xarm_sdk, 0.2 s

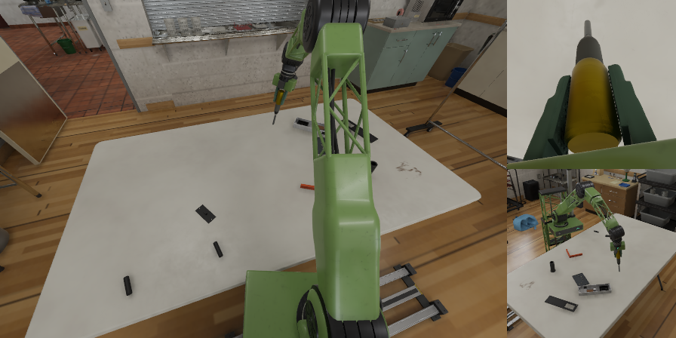R 1001 94 209, -5 19 -98, -51 -85 -14, 34. Base. Head 2 48. Camera 18 198 746, 67 2 -74, 3 -100 0
arm.set_servo_cartesian([1000.8, 94.4, 209.1, -171.9, 8.1, -29.9])
arm.set_gripper_position(281)
base.move(0.0, 0.0, 0.0)
head.move(1.9, 47.9)

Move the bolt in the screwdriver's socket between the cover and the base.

arm.set_servo_cartesian([1001.2, 93.8, 209.4, -171.9, 8.1, -29.9])
arm.set_gripper_position(0)
base.move(8.3, -23.1, 0.6)
